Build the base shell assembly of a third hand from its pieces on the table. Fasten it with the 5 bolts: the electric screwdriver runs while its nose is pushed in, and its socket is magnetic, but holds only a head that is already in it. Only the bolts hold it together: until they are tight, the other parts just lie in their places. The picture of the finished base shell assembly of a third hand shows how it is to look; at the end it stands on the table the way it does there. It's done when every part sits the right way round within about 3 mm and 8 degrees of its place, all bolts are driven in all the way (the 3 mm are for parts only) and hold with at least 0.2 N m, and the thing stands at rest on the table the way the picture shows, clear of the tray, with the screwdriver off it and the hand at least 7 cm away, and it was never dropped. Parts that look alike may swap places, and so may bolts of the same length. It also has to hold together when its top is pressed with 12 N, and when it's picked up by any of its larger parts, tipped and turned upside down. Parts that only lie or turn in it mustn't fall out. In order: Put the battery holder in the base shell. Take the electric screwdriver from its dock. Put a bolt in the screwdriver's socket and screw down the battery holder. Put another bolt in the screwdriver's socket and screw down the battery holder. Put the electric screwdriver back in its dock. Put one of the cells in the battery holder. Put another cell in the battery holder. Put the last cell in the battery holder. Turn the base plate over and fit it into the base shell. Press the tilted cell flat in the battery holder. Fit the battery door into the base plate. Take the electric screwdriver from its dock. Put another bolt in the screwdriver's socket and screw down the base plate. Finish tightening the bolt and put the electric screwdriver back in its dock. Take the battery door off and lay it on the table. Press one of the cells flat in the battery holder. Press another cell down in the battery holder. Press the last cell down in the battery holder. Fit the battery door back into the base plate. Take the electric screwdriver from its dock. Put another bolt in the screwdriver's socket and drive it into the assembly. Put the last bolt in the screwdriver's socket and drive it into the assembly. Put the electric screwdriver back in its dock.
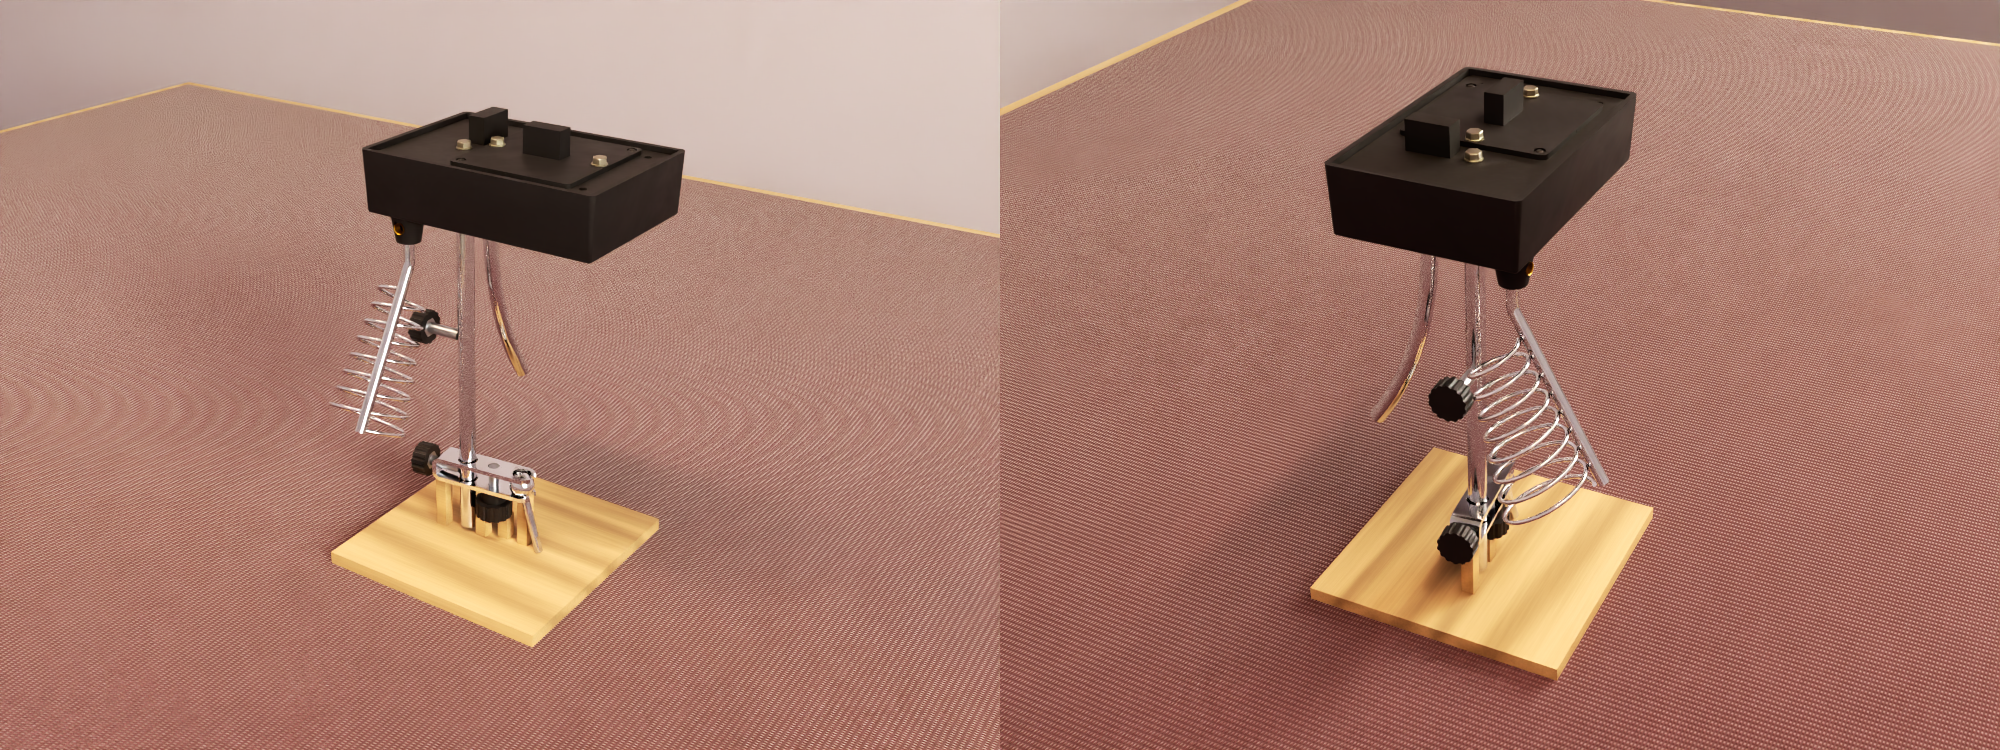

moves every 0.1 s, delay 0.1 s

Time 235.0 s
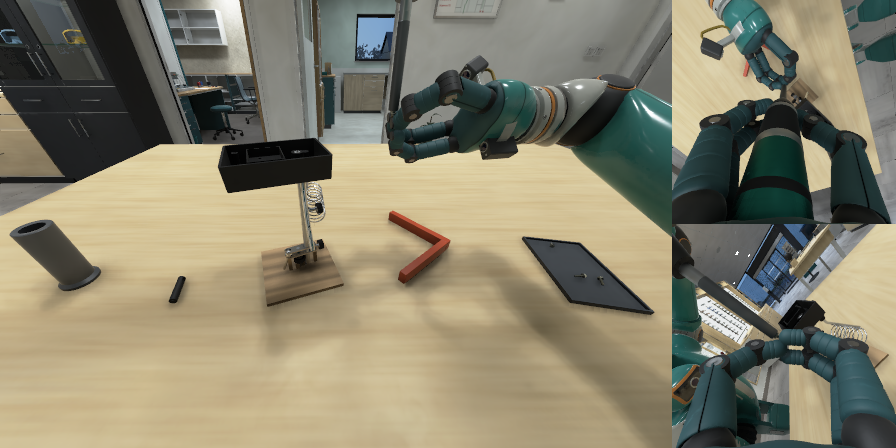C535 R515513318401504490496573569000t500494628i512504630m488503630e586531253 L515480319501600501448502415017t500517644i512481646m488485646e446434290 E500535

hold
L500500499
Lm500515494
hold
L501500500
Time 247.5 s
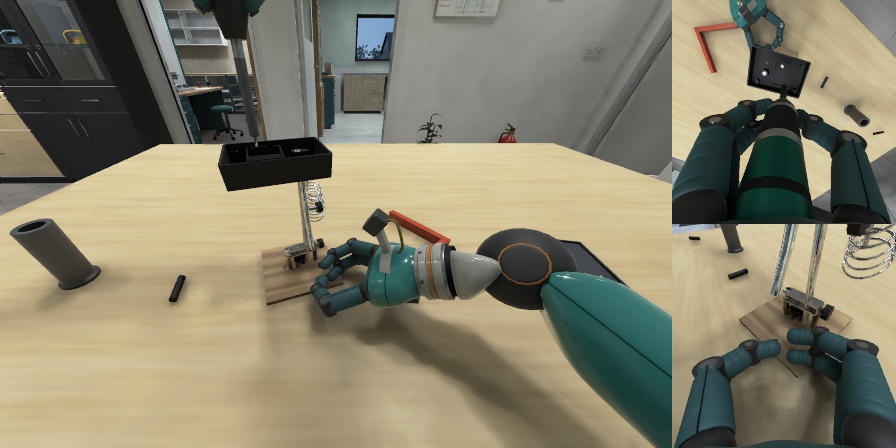C535 R495564309418545537540498592005t500488629i512511631m488510629e578546223 L477487319502600501414502449017t500517644i512481646m488485646e410440285 E500535

hold
Rm500508507
hold
hold
Rm500509507
hold
hold
Rm500510507
hold
hold
Rm500510508
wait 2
Rm500511508
L500501501
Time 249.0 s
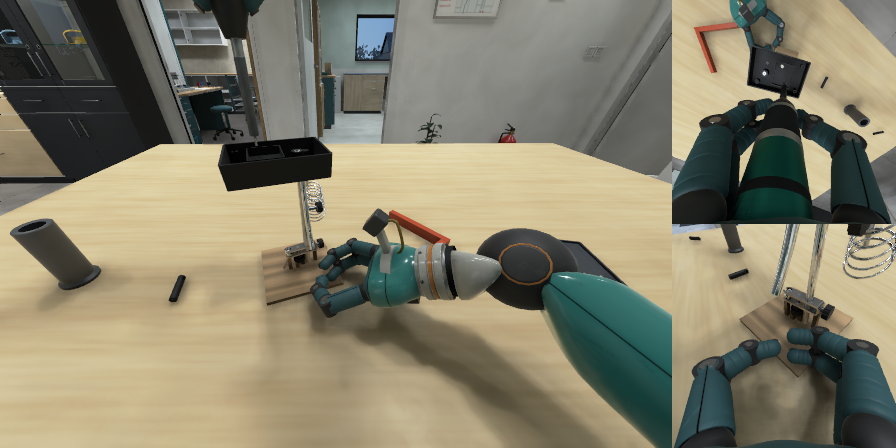C535 R495564309418545536540498592006t500488629i512511631m488510630e578546223 L477487319502600501414502449017t500517644i512481646m488485646e409440285 E500535

R500512499 L501503500
L501505500
L501504501
L500503502
Rm500512508
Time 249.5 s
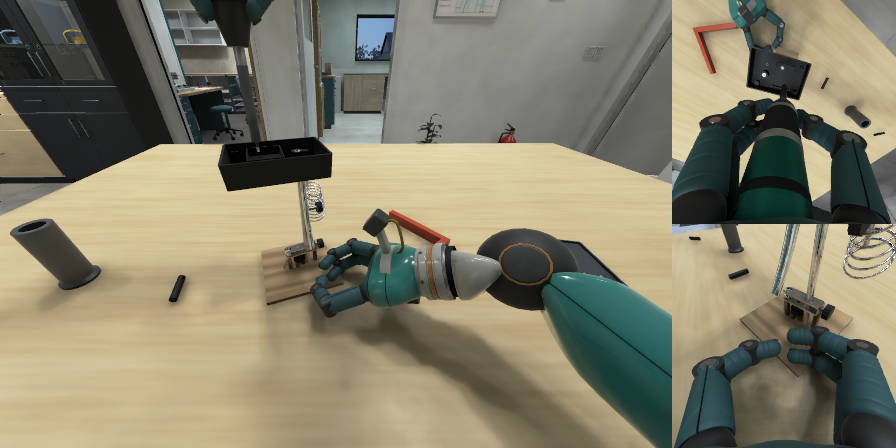C535 R495564309418545537540498592006t500488629i512511631m488510630e578546223 L477488319501600502414502449017t500517644i512481646m488485646e410441286 E500535

hold
hold
hold
hold
Rm500512508
hold
hold
Rm500513509
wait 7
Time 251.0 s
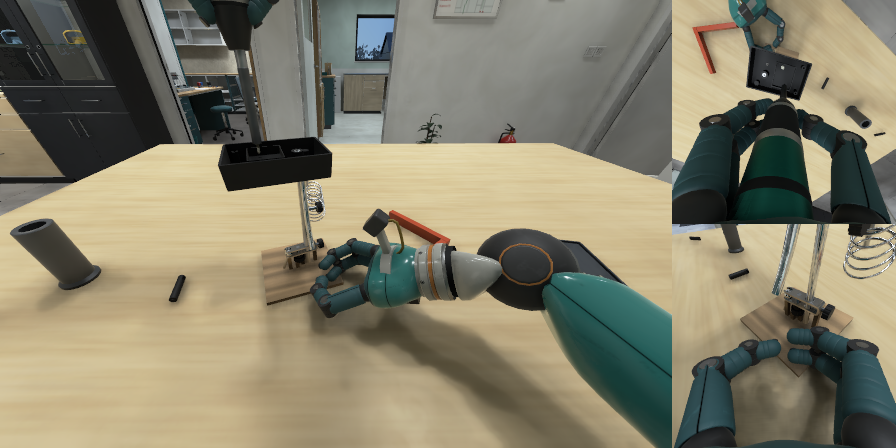C535 R495564309418545536540498592006t500488629i512511631m488511630e578546222 L477489319502600502414502449017t500517644i512481646m488485646e409441286 E500535

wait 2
Rm500514509 Li500522490
hold
L500500501
L500501501
L500502501
L500502501
L500502501
L500502501
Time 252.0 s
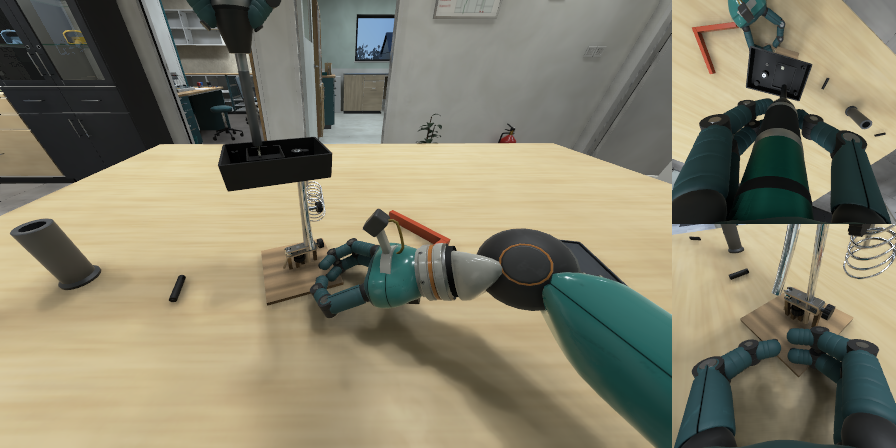C535 R495564309418545536540498592006t500488629i512511631m488511630e578546222 L477489319502600502414502449017t500517644i512481646m488485646e409442286 E500535

L499502501
L499502502
hold
hold
L500501501
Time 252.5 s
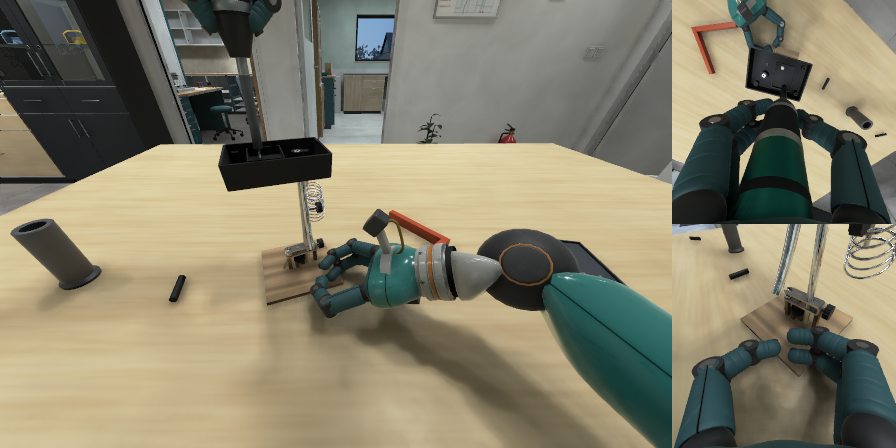C535 R495564309418545537540498592006t500488629i512511631m488511631e578546223 L477490319502600501414502449017t500517644i512481646m488485646e409442286 E500535

hold
L500500501
R500511500 L500501501
hold
Rm500514508
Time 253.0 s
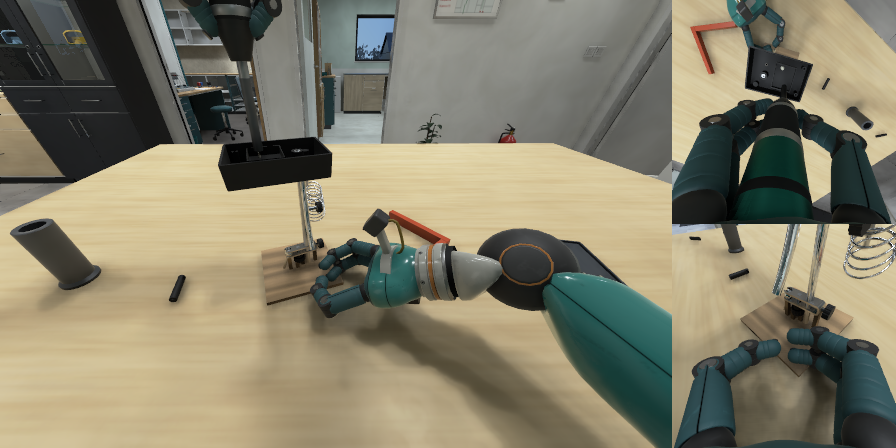C535 R495564309418545536540499592006t500488629i512511631m488511631e578546222 L477491319502600502414502449017t500517644i512481646m488485646e409442286 E500535

hold
hold
Le503529508
L500500501499500500500
Rm500514508 L499502502
hold
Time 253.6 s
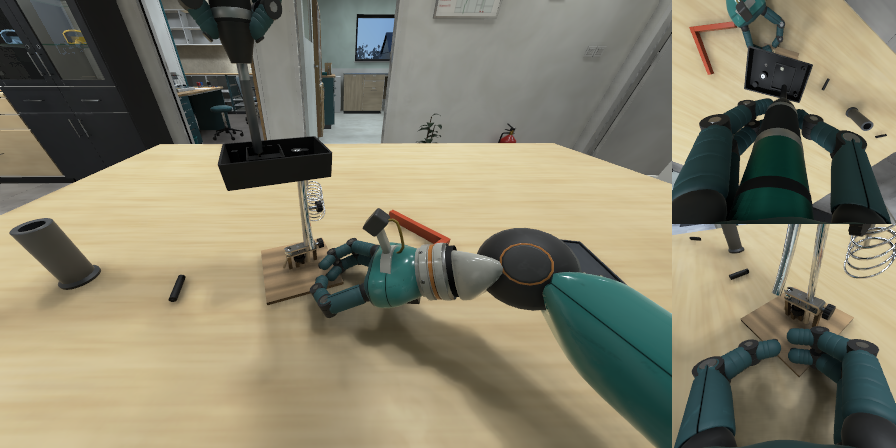C535 R495563309418545536540499592006t500488629i512511631m488511631e578546222 L477491319501600501414502449017t500517644i512481646m488485646e410450288 E500535

hold
R500512500
hold
hold
Rm500513508
hold
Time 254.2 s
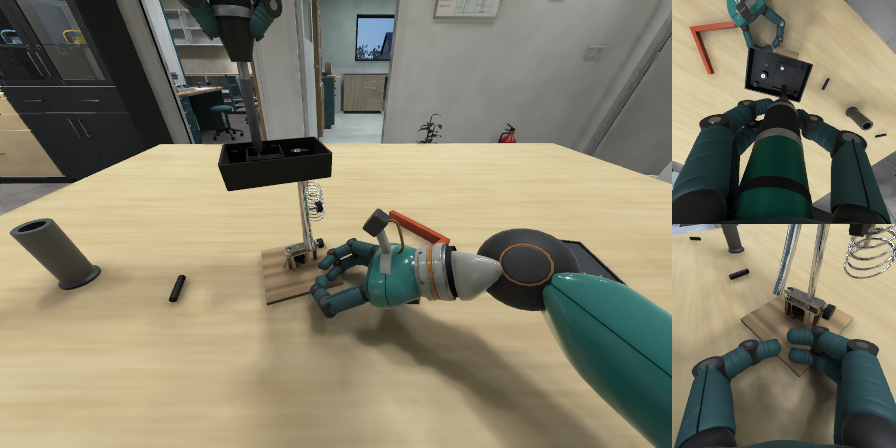C535 R495563309418545536540499592006t500488629i512511631m488512631e578546222 L477491319501600501414502449017t500517644i512481646m488485646e410450288 E500535

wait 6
Rm500512508 L500500501
L500501501
L500502501
L500502501
Li500522491
L500501501
hold
hold
Le500508501
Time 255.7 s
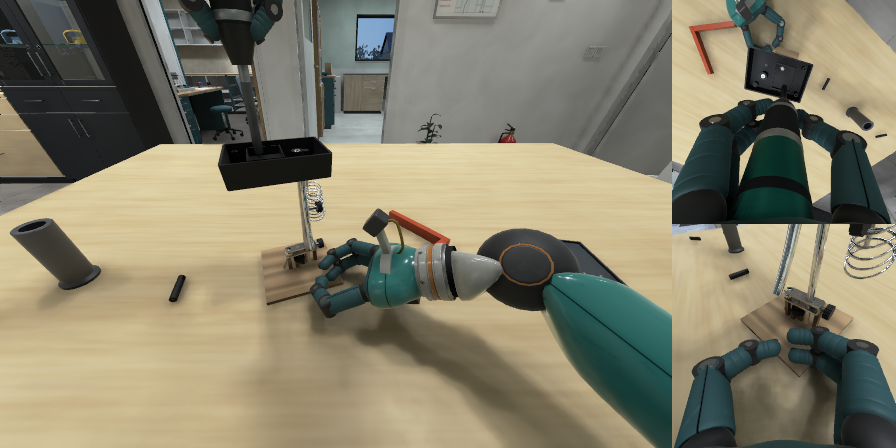C535 R495563309418545537540498592006t500488629i512511631m488512631e578546222 L477492319501600501414502449017t500517644i512481646m488485646e410450288 E500535

hold
hold
Rm500512508
hold
Rm500511508
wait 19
L500502501
Rm500511508 L500504501
L500505501
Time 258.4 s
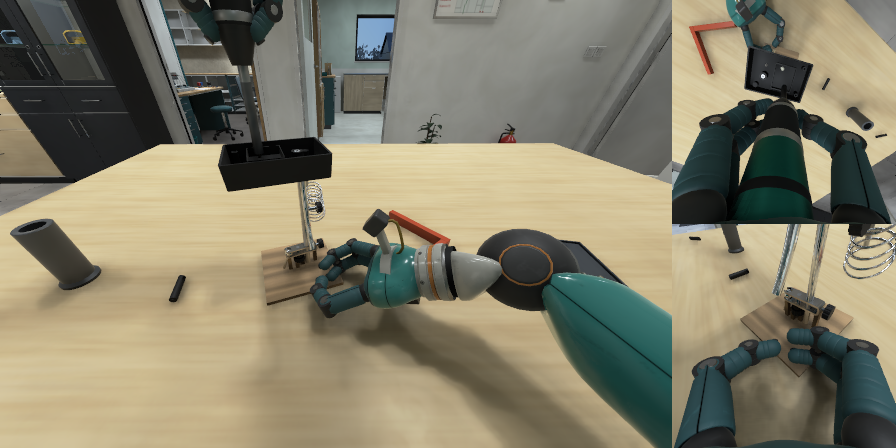C535 R495564309418545537540498592006t500488629i512511631m488511631e578546222 L477492319501600502414502449017t500517644i512481646m488485646e410452288 E500535

L499506501
hold
L500505501
hold
hold
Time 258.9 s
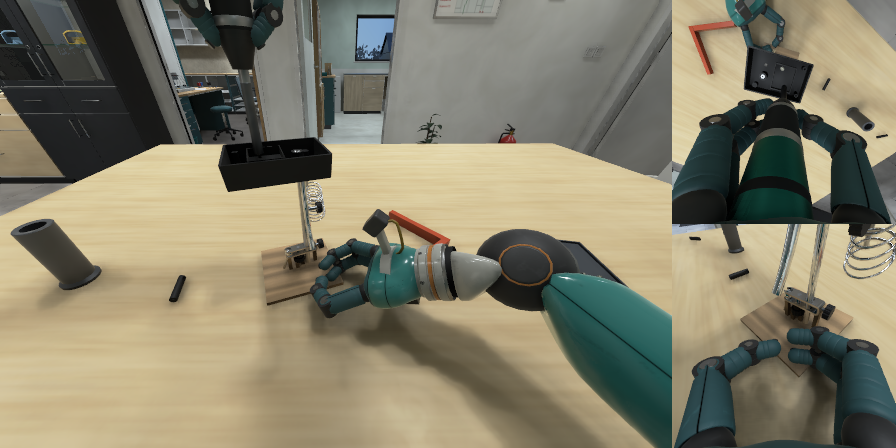C535 R495564309418545537540498592006t500488629i512511631m488511631e578546223 L477493319501600502414502449017t500517644i512481646m488485646e410453288 E500535

hold
hold
hold
hold
hold
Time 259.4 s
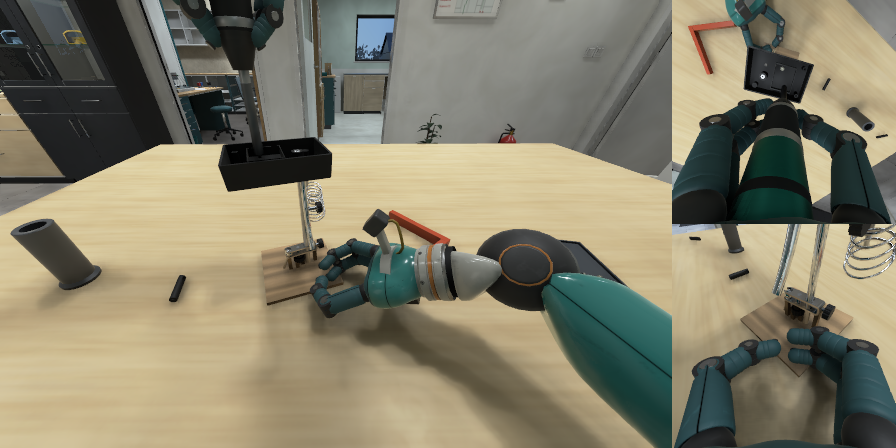C535 R495564309418545537540498592006t500488629i512511631m488511631e578546223 L477493319501600502414502449017t500517644i512481646m488485646e410453288 E500535

hold
hold
hold
Rm500510508
hold
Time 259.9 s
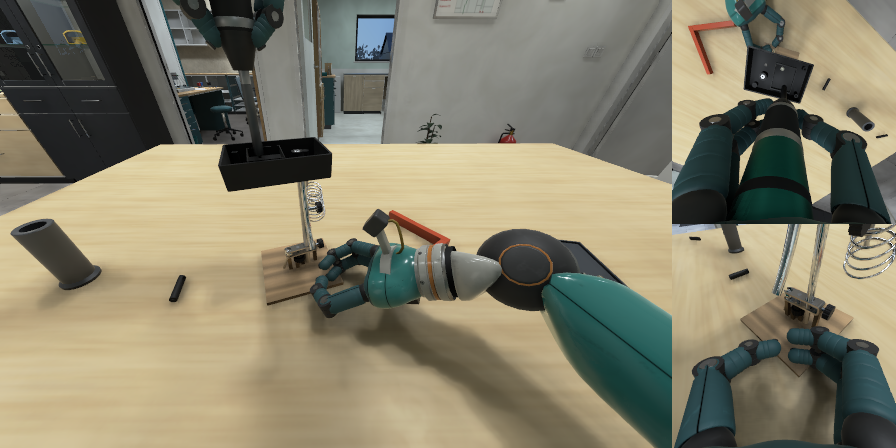C535 R495564309418545537540498592006t500488629i512511631m488511631e578546223 L477493319501600502414502449017t500517644i512481646m488485646e410453288 E500535

hold
hold
hold
L500505501
hold
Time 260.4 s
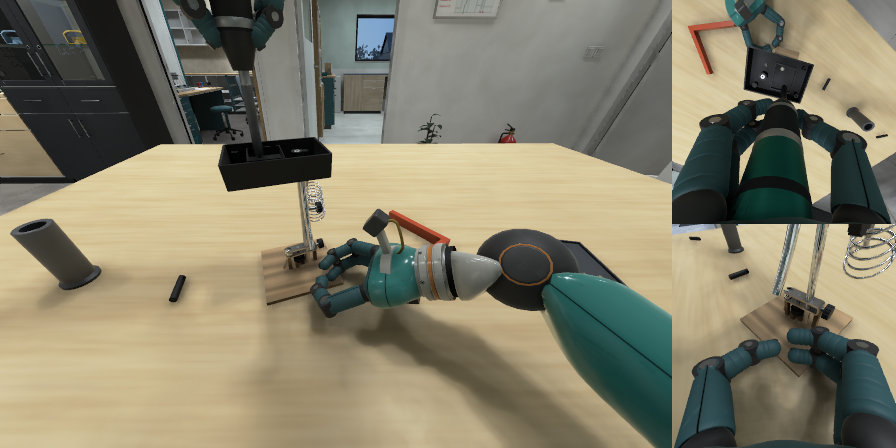C535 R495564309418545537540498592006t500488629i512511631m488511631e578546223 L477493319501600502414502449017t500517644i512481646m488485646e410453288 E500535

hold
Rm500511507
hold
hold
hold
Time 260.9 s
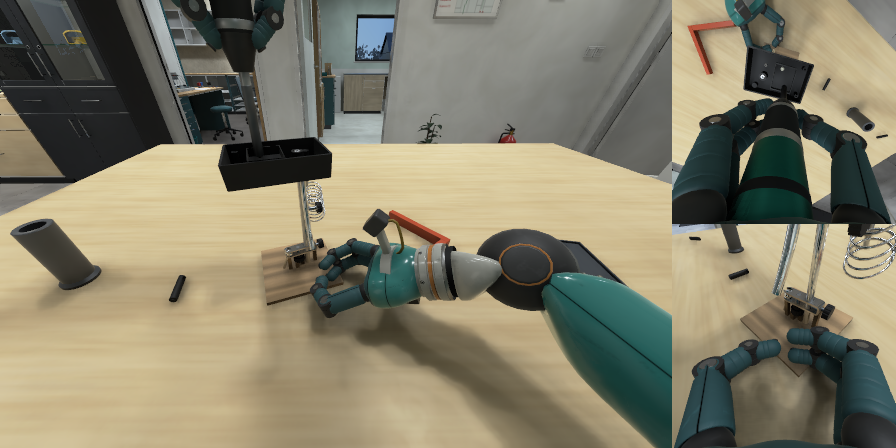C535 R495564309418545537540498592006t500488629i512511631m488511631e578546223 L477493319501600502414502449017t500517644i512481646m488485646e410453288 E500535

L499505501
hold
hold
L500504501
hold
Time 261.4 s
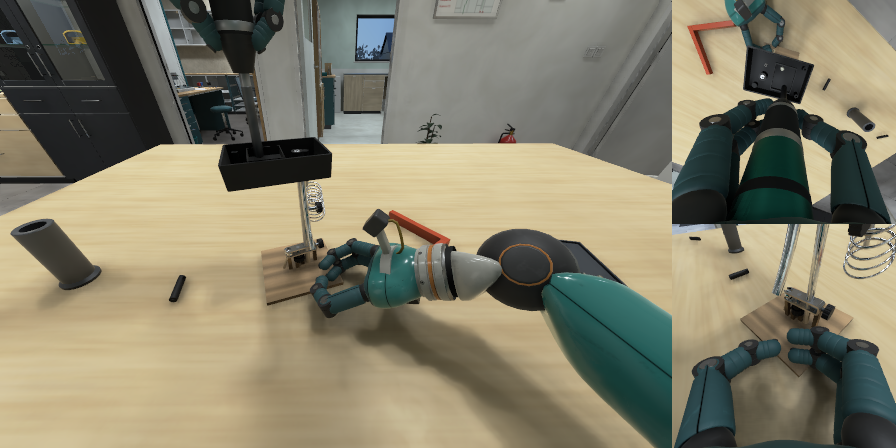C535 R495564309418545537540498592006t500488629i512511631m488511631e578546223 L477493319501600502414502449017t500517644i512481646m488485646e410453288 E500535

hold
L500505501
hold
hold
Rm500510507
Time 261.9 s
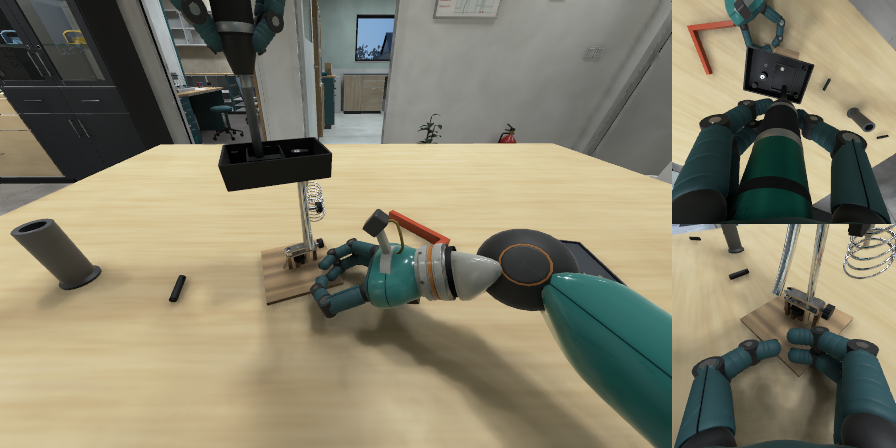C535 R495564309418545537540498592006t500488629i512511631m488511631e578546223 L477494319501600502414502449017t500517644i512481646m488485646e410453288 E500535

hold
Lt500473487m500518492
hold
hold
Lt500473486
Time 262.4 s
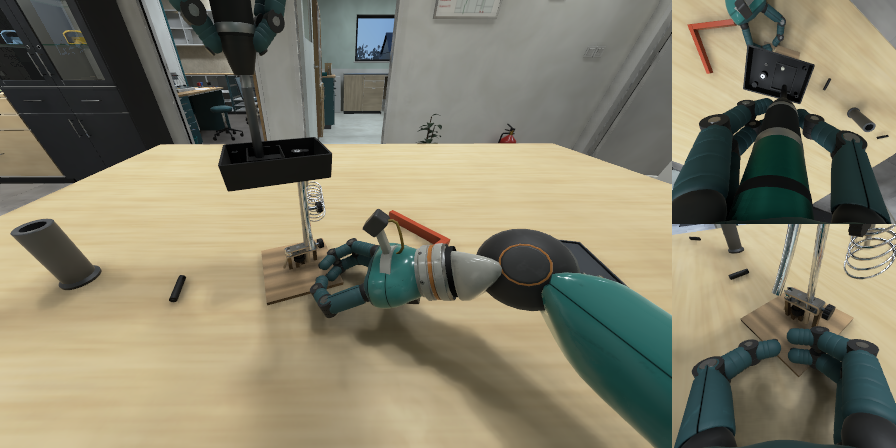C535 R495564309418545537540498592006t500488629i512511631m488511631e578546223 L477493319501600502414502449019t500519645i512481646m488485646e410453288 E500535

hold
hold
L500505501
Rm500510506
hold
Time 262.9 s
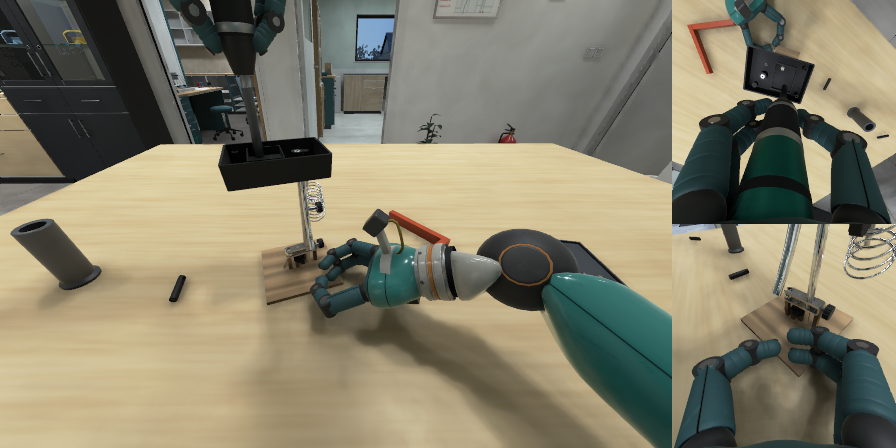C535 R495564309418545537540498592006t500488629i512511631m488511631e578546223 L477493319501600502414502449019t500519645i512481646m488485646e410453288 E500535

hold
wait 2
Le508539506
L500504500
L499502501
L500496500i500523491e498492499
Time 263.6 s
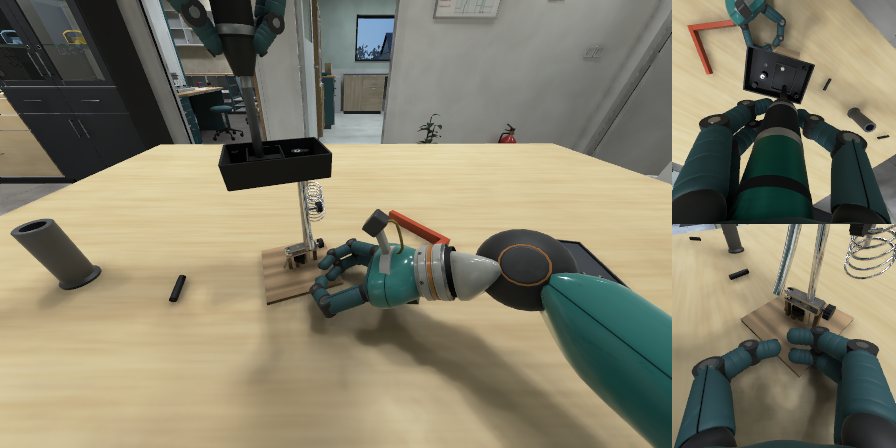C535 R495564309418545537540499592006t500488629i512511631m488512630e578546222 L477494319502600502414502449019t500519645i512480646m488485646e412462290 E500535

Rm500509507 L500492500e498484498
L500486500e498479498
L500480501e499475497
L501482502e500477497
L500487502
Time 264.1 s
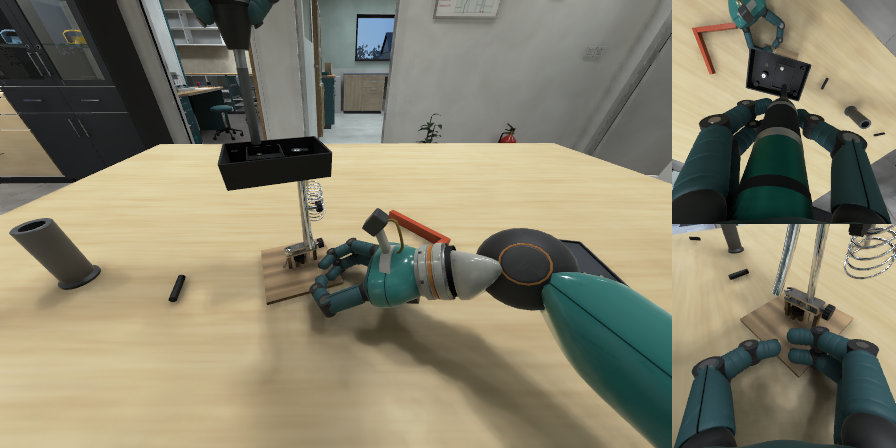C535 R495563309418545537540498592006t500488629i512511631m488511630e578546223 L477488318501600501414502449019t500519645i512480646m488485646e411454289 E500535

hold
Rm500509507 L500500501
hold
hold
hold
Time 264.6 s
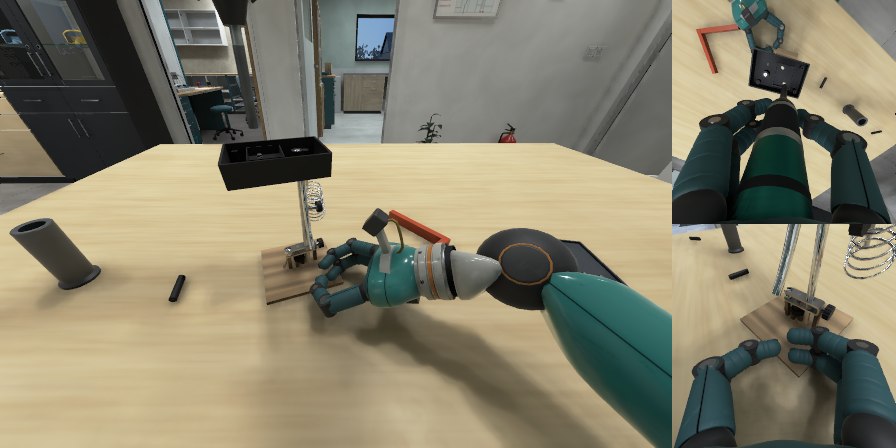C535 R495563309418545537540498592006t500488629i512511631m488511630e578546222 L477484318501600501414502449019t500519645i512480646m488485646e412450289 E500535

Rm500509508
hold
hold
hold
Rm500510507
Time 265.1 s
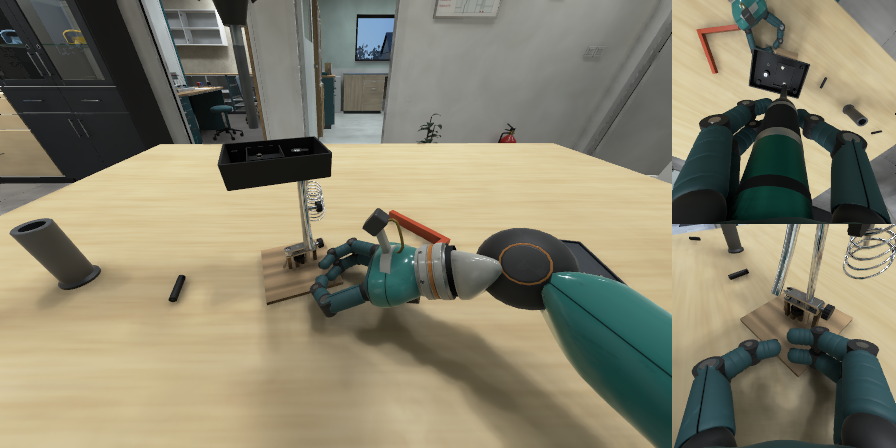C535 R495563309418545537540498592006t500488629i512511631m488511631e578546223 L477484318501600501414502449019t500519645i512480646m488485646e412450289 E500535

hold
hold
hold
hold
hold
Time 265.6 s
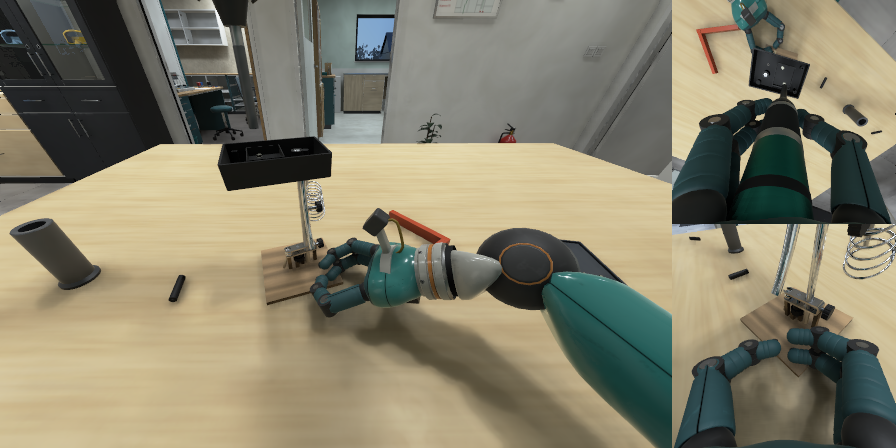C535 R495563309418545537540498592006t500488629i512511631m488511631e578546223 L477484318501600501414502449019t500519645i512480646m488485646e412450289 E500535

hold
hold
hold
Rm500511507
Lt500474487i500524490
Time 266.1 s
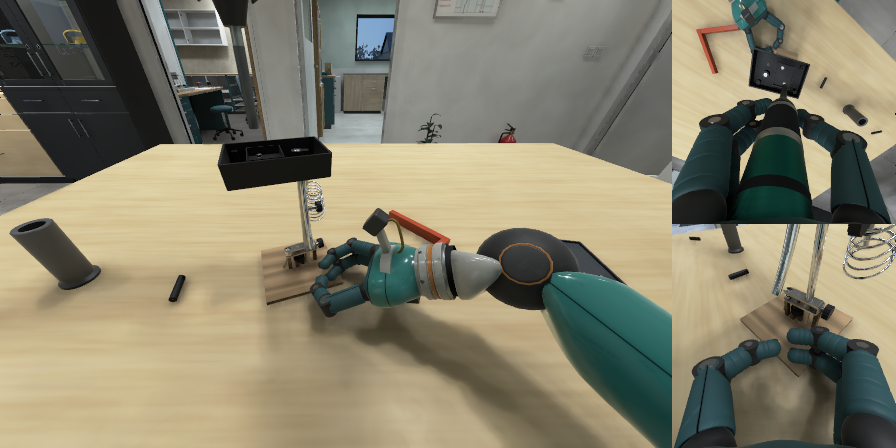C535 R495563309418545537540498592006t500488629i512511631m488511631e578546223 L477485318501600501414502449017t500517645i512480647m488486645e412450289 E500535

hold
hold
hold
hold
Rm500511506
hold
hold
hold
Rm500510507
hold
hold
hold
hold
Li500525490
hold
hold
Rm500509507
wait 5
Rm500509508
hold
hold
Li500525489
hold
R501507499 L494497501e494493496
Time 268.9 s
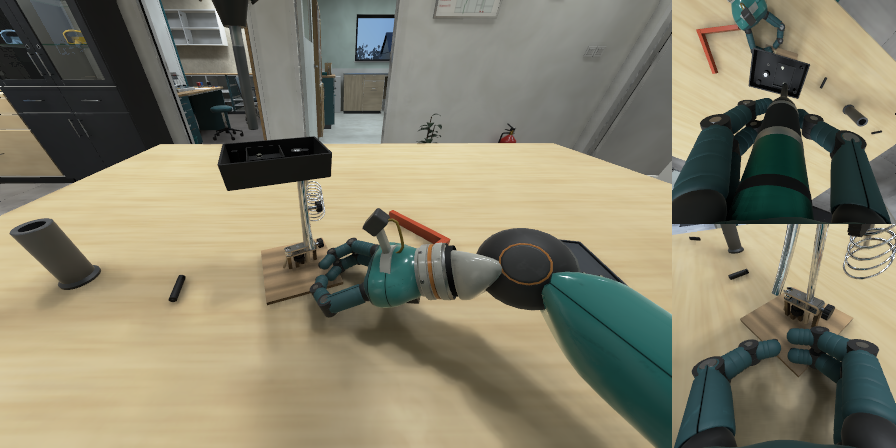C535 R495563309418545537540498592006t500488629i512511631m488511631e578546223 L477485318501600501414502449017t500518645i512481647m488486646e412450289 E500535

R502499499m500510507 L486492500e487485491
R510492497 L473490499e476479484
R521487492 L459494497e465484478
R532483487499500499500m500495496 L451498496
R540480487499499496500m500492494 L449500495
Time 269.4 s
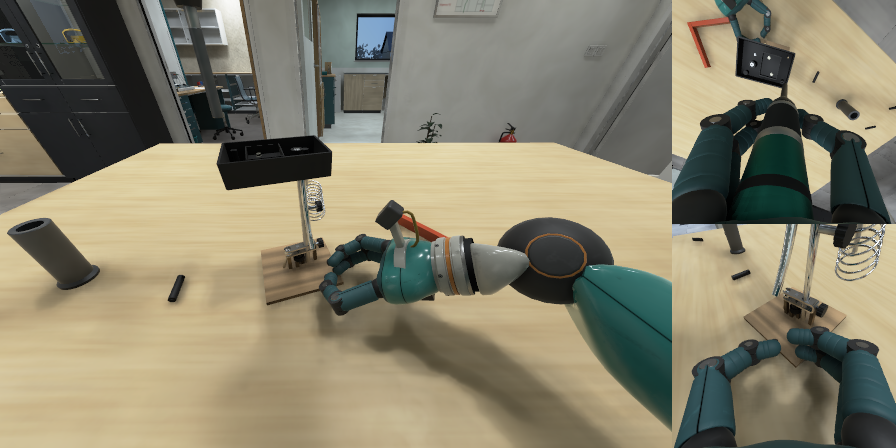C535 R500560307419546536540500592010t500488629i512511631m488520637e582545220 L466481318501600501414502449017t500518645i512481647m488486646e402443282 E500535

R541476492498496491500m500492494 L449501496
R538471499496494485500 L449501497499500500500m500516493e468500471
R536466504495493480500 L449502497
R536464506495493478500 L449505497
R536464506495493478500 L451510496
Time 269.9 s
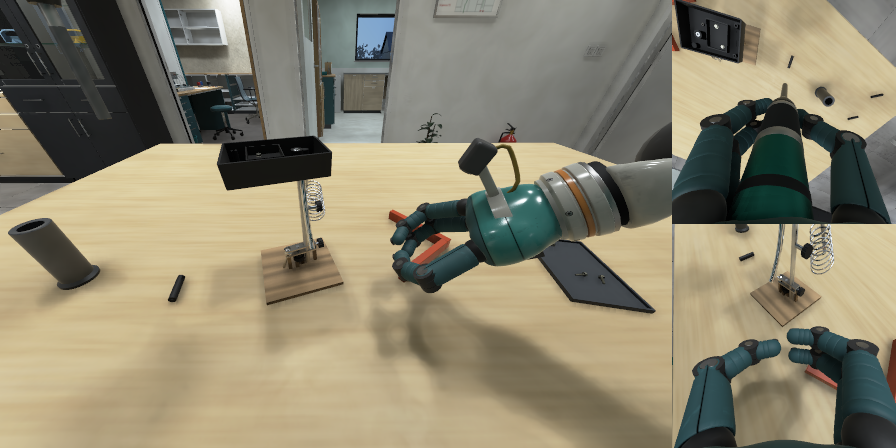C535 R519547303426561529534497594006t500488629i512511631m488512631e600536229 L440482316502600501414502449017t500518645i512481647m488486646e383444267 E500535

R536463506495492479500 L452514496
R535463505495492479500 L454519496
R535464505495493478500e520446543 L455522497
R535465505495493478500e524433538 L458525497
R535464505495492478500e522425531 L461528498500500500500
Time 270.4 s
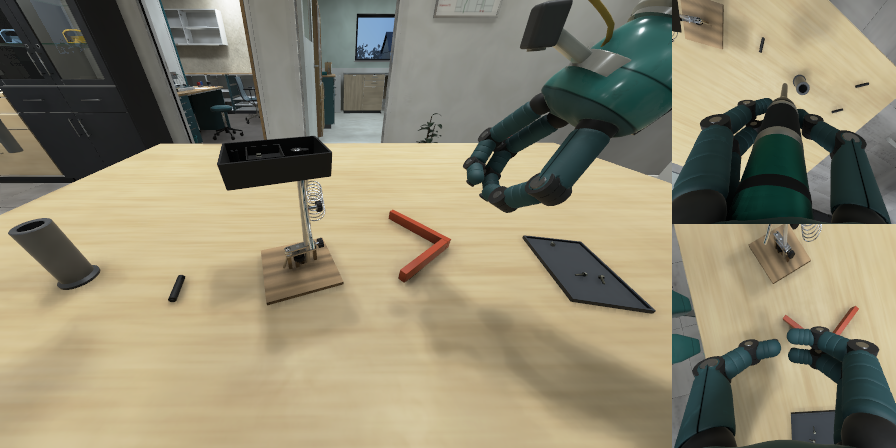C535 R541526306457589513518494598006t500488629i512511631m488511631e613512253 L411491314502600500414502449017t500518645i512481647m488486646e371446251 E500535

R535464506495492478500e515425525 L472528498
R534465506495493479500e509431519 L486526499
R529471505495495482500e503445513 L496519499
R523478504496496486500e500460508 L500507500
R514486502498497492500
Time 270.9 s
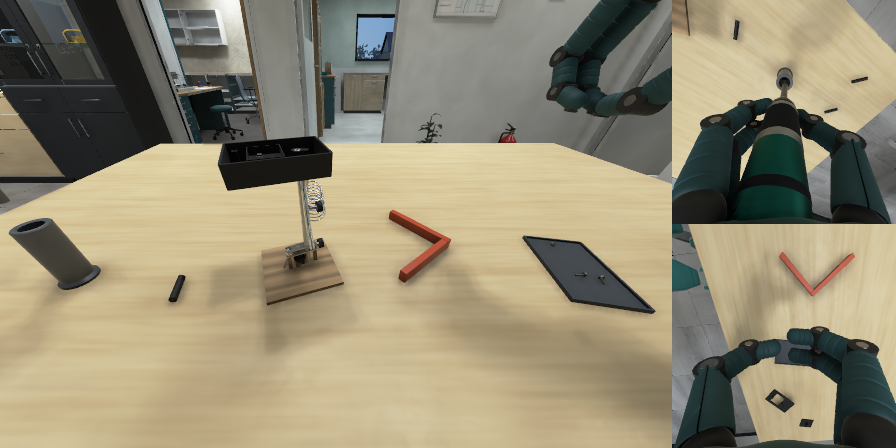C535 R560508308494600501503499600006t500488629i512511631m488511631e620475266 L399505313502600500414502449017t500518645i512481647m488486646e367449244 E500535

R506495500
R501499500500500499500 L500499500
hold
hold
hold
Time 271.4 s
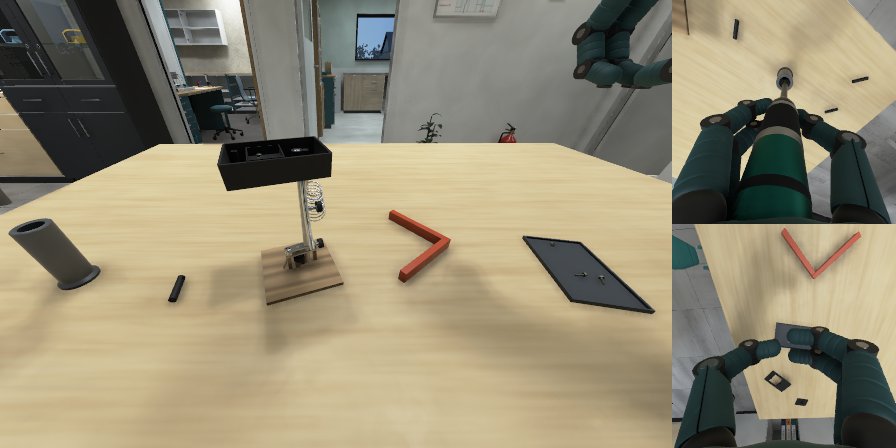C535 R564504309502600499501501600006t500488629i512511631m488511631e620469267 L399505313502600500414502449017t500518645i512481647m488486646e367449244 E500535

hold
hold
hold
Li500526488
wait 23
L500503499
L500511499501501500500
L499517500
L499517500
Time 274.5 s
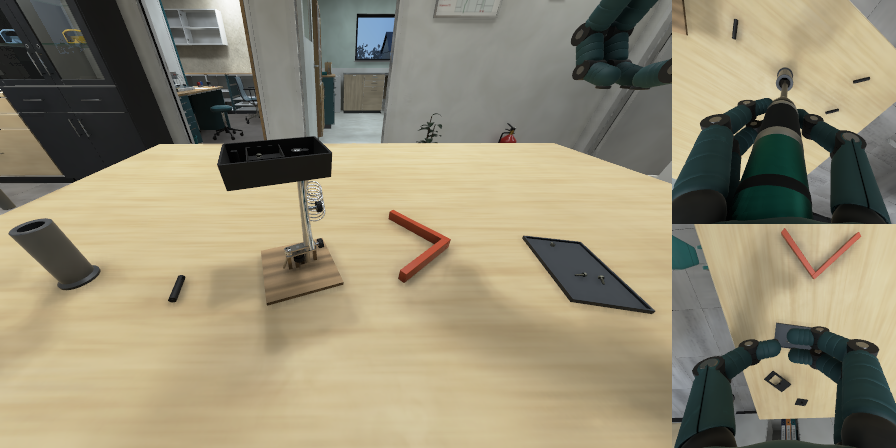C535 R564504309502600499501501600006t500488629i512511631m488511631e620470267 L399506313502600501414502449017t500518645i512481647m488486646e367449244 E500535

L500516500
L501515500
L501517500
L500522500
L500527500
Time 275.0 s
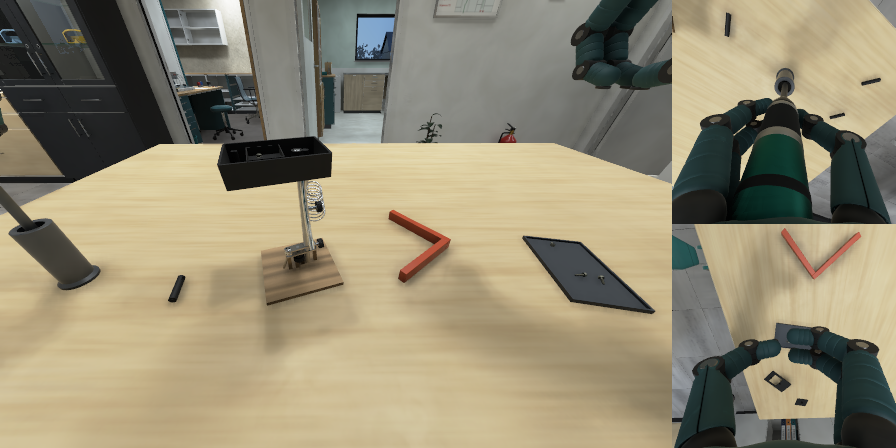C535 R564504309502600499501501600006t500488629i512511631m488511631e620470267 L399517313502600501413502450017t500518645i512481647m488486646e367452244 E500535

L500527500m500515494
L500525500
L500521500
L500515500
L500507500
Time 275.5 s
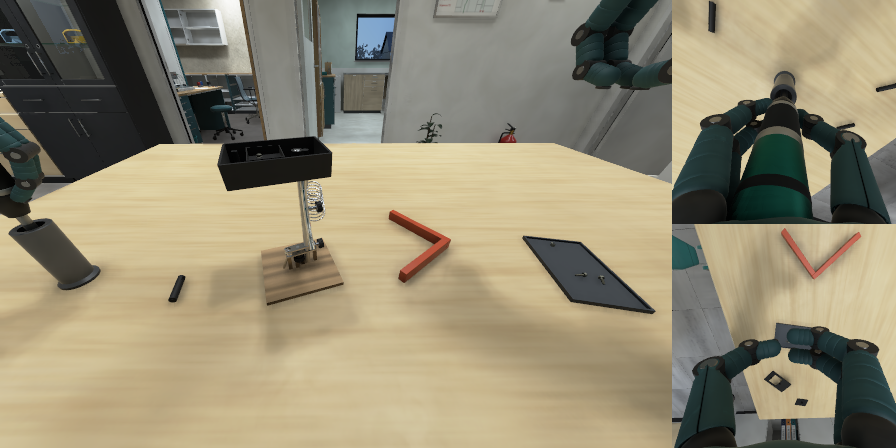C535 R564504309502600499501501600006t500488629i512511631m488511631e620470267 L399531313502600501413502450017t500518645i512481647m488486646e367457246 E500535

L500501500501500500500
hold
Li500526487
hold
hold
L500501500
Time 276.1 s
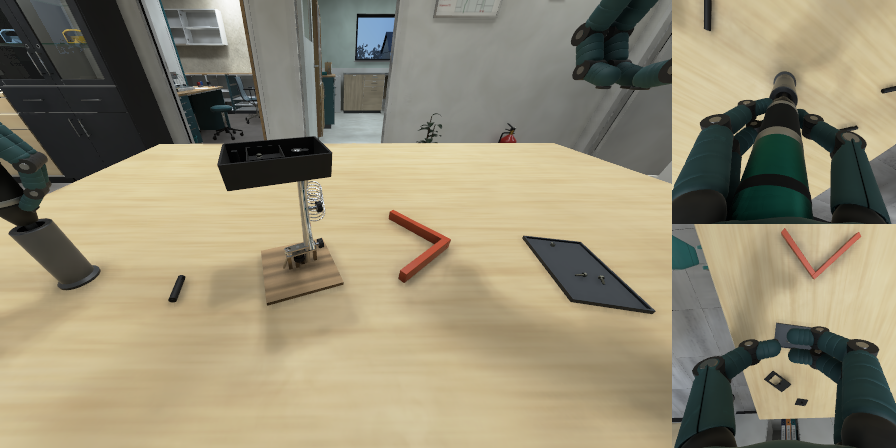C535 R564504309502600499501501600006t500488629i512511631m488511631e620470267 L399534313502600502413503450017t500518645i512481646m488487646e367458246 E500535

L501504500
L500505500
L500505500
L500505500
L500504500
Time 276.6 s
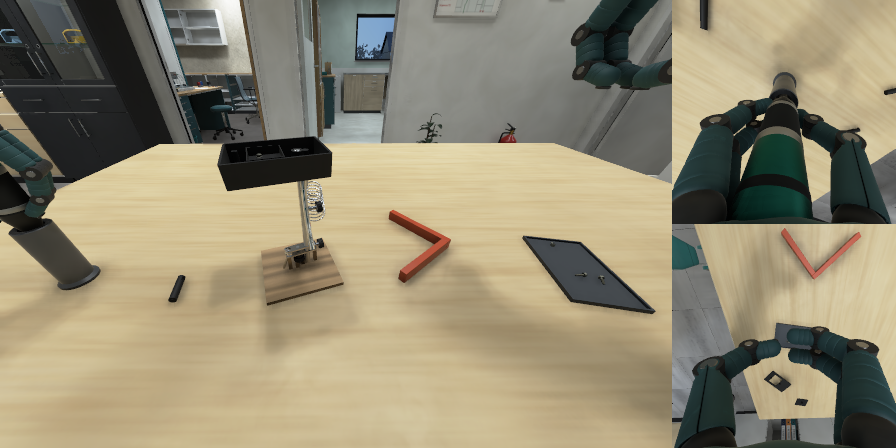C535 R564504309502600499501501600006t500488629i512511631m488511631e620470267 L399536313502600502413503450017t500518645i512481646m488487646e367459246 E500535

L500504500t500474488
L500499500
hold
hold
hold
hold
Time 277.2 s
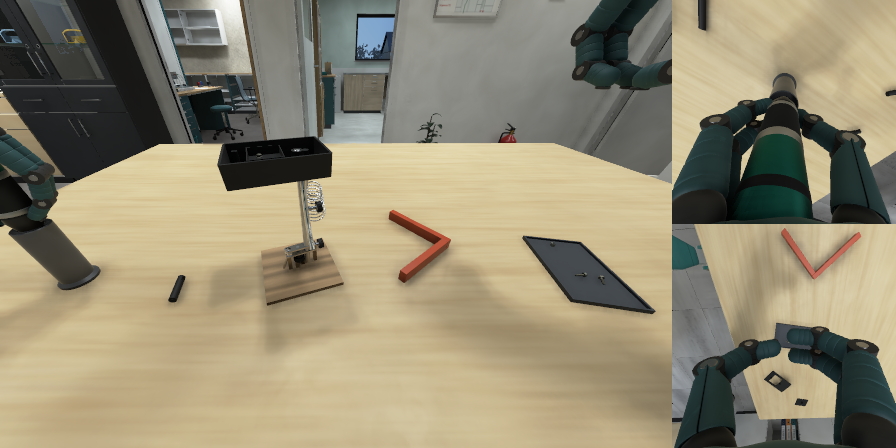C535 R564504309502600499501501600006t500488629i512511631m488511631e620470267 L399537313502600502413503450017t500518645i512481646m488486646e367460247 E500535

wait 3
L500500501t500485494i500515494m500509497
Lt500499500i500502500m500501500
Lt500501500i500499500m500498500
Lt500502500i500498500m500497500
Lt500503499i500497499m500496499
Lt500506499i500494499m500490500
Lt500516499i500484499m500482500
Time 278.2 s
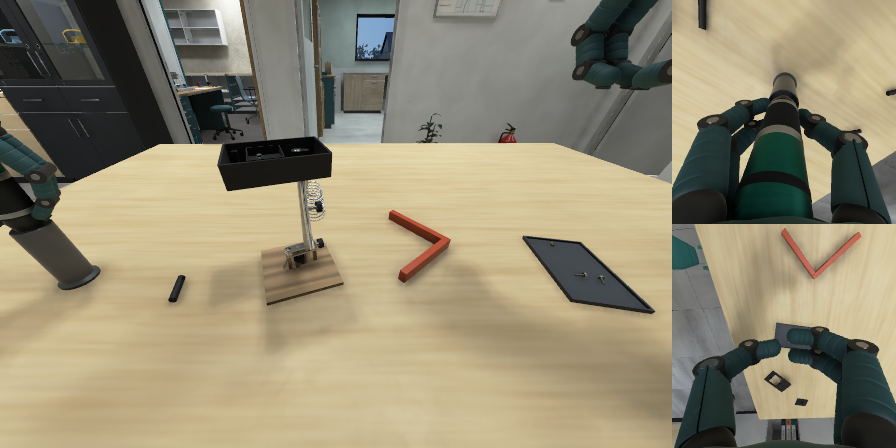C535 R564504309502600499501501600006t500488629i512511631m488511631e620470267 L399537313502600502413503450023t500521646i512478647m488484646e367460247 E500535

Lt500519500i500480500m500481501
Lt500513500i500488500
Li500496500
Lt500501500m500497500
Li500502500
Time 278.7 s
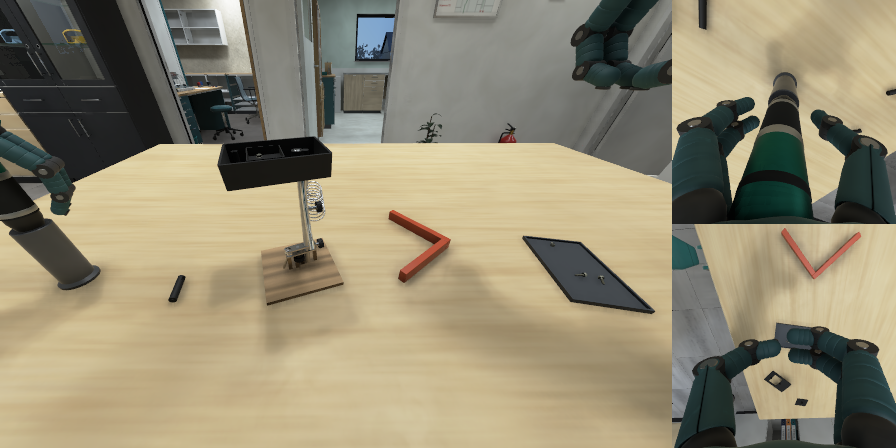C535 R564504309502600499501501600006t500488629i512511631m488511631e620470267 L399537313502600502413503450061t500539645i512460646m488463647e367460247 E500535

hold
Lm500499500
L500496500
L500487500
L500476500
L501469499
L501465498
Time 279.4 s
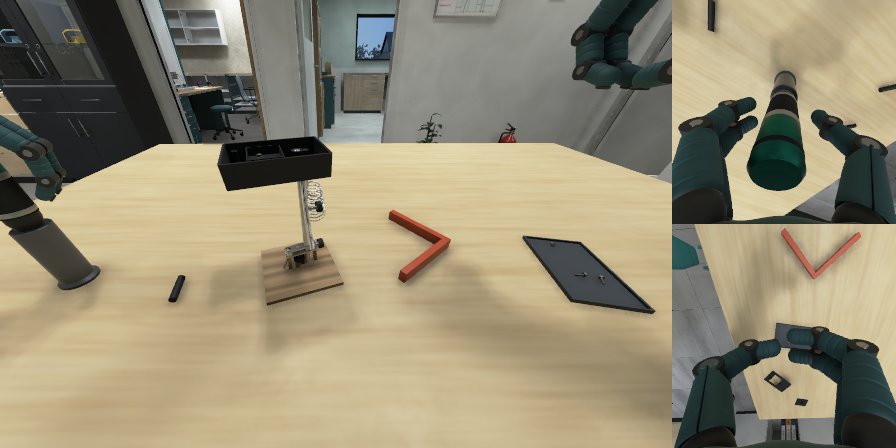C535 R564504309502600499501501600006t500488629i512511631m488511631e620470267 L399530313502600502413503450061t500539645i512462647m488462647e367458246 E500535

L500463499
L499463500
L500464501
L500468501
L500474500
